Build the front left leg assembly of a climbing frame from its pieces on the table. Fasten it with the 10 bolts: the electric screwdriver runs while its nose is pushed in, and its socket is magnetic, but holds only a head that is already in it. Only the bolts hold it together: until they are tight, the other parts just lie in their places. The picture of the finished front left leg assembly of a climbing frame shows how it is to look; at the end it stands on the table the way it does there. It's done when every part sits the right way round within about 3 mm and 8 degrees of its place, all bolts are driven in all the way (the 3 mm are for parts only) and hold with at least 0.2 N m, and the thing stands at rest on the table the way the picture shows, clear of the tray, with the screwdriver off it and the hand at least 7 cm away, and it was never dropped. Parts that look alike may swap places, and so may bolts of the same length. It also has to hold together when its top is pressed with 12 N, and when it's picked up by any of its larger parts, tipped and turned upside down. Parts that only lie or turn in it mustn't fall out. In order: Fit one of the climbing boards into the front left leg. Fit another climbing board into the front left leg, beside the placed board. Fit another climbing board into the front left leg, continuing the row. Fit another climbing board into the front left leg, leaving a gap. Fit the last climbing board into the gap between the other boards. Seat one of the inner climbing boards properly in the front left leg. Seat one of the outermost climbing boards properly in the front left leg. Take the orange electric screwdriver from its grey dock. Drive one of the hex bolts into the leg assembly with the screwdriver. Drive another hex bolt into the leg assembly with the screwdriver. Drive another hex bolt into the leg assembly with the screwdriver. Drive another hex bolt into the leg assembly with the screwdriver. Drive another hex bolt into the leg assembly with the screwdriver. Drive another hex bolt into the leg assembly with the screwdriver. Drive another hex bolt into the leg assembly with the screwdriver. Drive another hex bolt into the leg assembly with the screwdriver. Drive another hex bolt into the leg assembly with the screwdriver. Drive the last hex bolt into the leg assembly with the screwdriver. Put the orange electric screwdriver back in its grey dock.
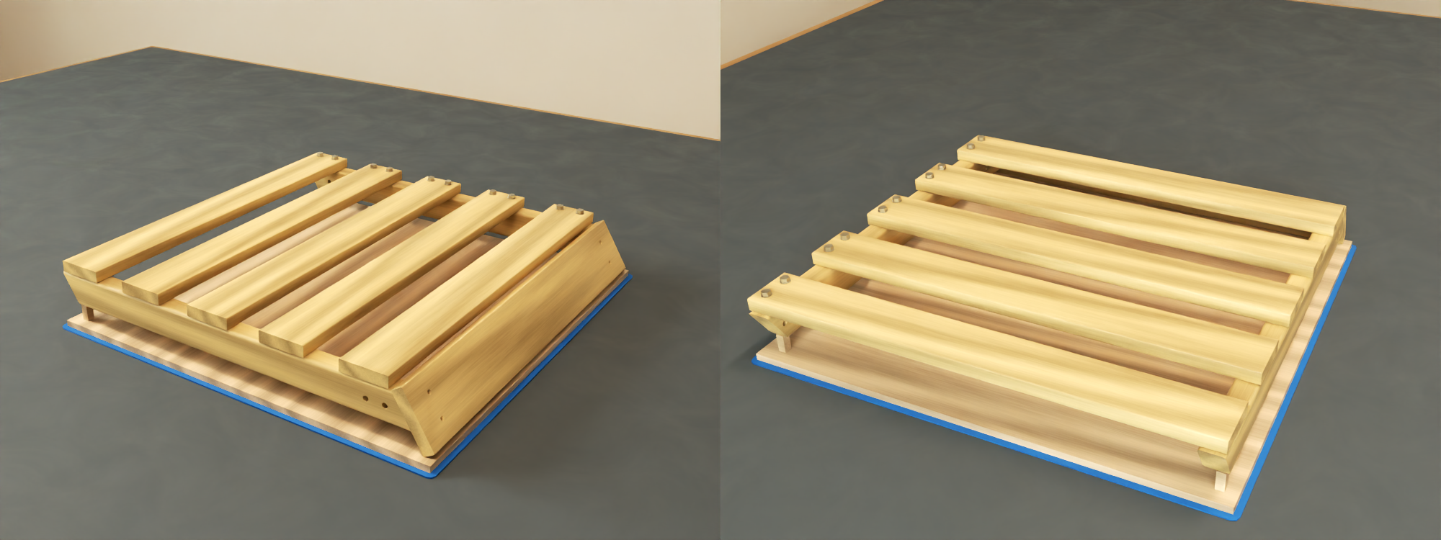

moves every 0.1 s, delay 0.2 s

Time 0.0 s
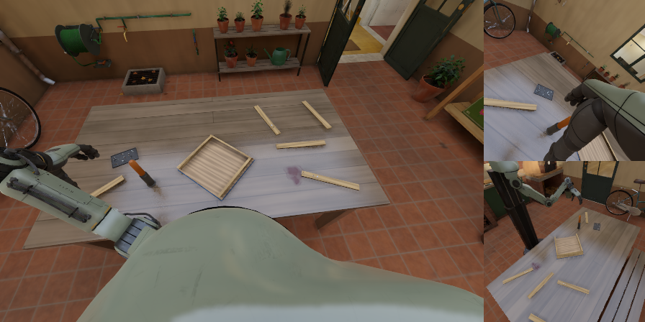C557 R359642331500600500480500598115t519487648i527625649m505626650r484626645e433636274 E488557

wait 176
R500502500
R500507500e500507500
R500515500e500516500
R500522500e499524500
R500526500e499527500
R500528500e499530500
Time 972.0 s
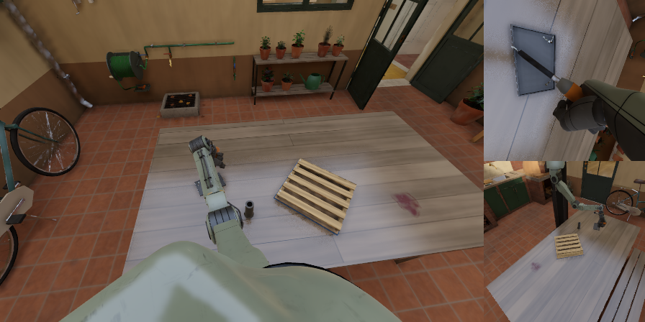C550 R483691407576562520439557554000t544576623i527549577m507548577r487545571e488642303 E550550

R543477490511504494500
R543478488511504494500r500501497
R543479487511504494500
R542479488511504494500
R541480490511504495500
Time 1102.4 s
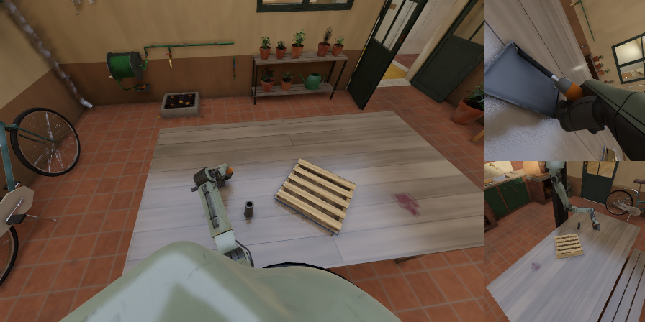C550 R483708387545589501494502600000t544576623i527550578m508549578r487545571e496660276 E550550

R498496500
R498496500i500507493m499507495
R498496500
R498496500
R499497500
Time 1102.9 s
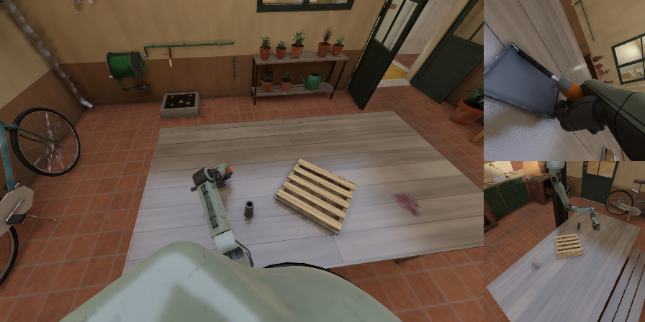C550 R483707387545589501494502600000t544576623i527549578m507548577r487545571e496660276 E550550

R501497500i501507493r500502498
R503496500
R506493501
R507491501
R506491500
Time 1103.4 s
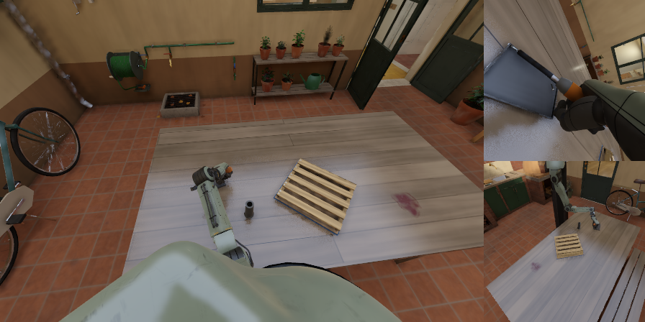C550 R484705387545589501494503600000t544576623i527549577m507548577r487545571e497660277 E550550

R504494499
hold
hold
hold
hold
hold
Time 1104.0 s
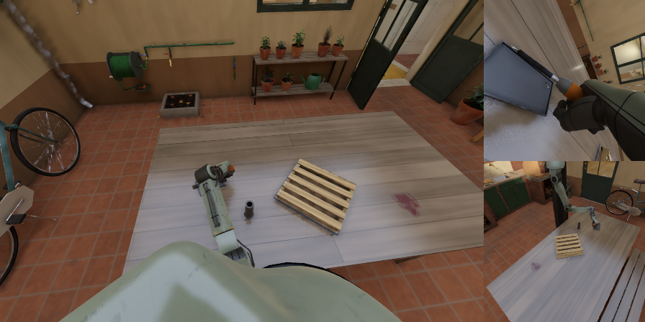C550 R486702387545589501494503600000t544576623i527549577m507548577r487545571e497660276 E550550

hold
hold
hold
Rm500507495
hold
hold
hold
Ri501507492
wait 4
Ri501507493m501508496
hold
Rr500501497
hold
hold
Rm499508495
hold
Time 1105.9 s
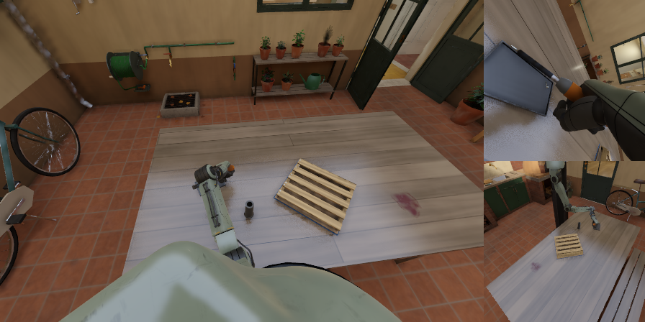C550 R486702387545589501494503600000t544576623i527549577m508548577r487545570e497660276 E550550

hold
hold
Ri500507493
Rr499502498
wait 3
Rr500502497
hold
